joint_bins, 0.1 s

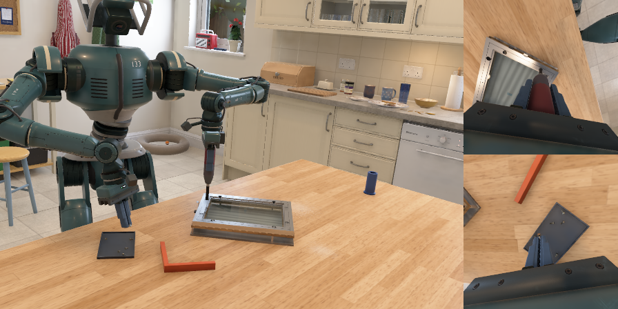R joints 70 31 -91 93 -111 67 35, 490 -74 65, 16 19 -97, 51 -86 -9, 2. L joints 80 61 -87 124 83 -88 -47, 367 234 168, -1 0 -100, -94 34 0, 35. Torso joints 401. Base. Camera 1623 -395 614, -84 47 -28, 47 88 7

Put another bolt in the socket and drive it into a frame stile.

128 130 128 133 126 123 119 0 128 128 128 128 128 128 128 2 128 128 128 128
